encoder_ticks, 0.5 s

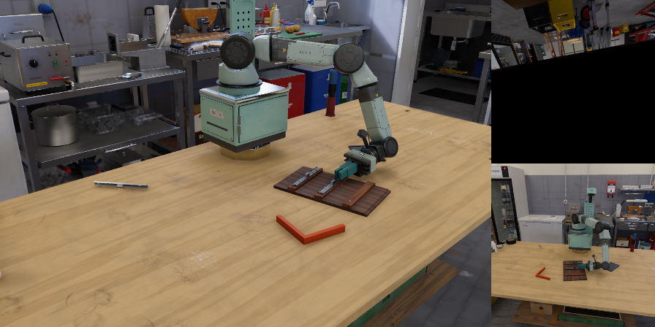R joints -42 87 -12 74 -41 86 -22, 417 36 39, -4 -99 -16, 100 -4 0, 5. Camera 1220 -1065 647, -69 60 -40, 66 75 0
1570,3040,1906,2888,1577,3028,1793,5

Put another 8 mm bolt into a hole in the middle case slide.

1566,3038,1903,2893,1583,3021,1790,16
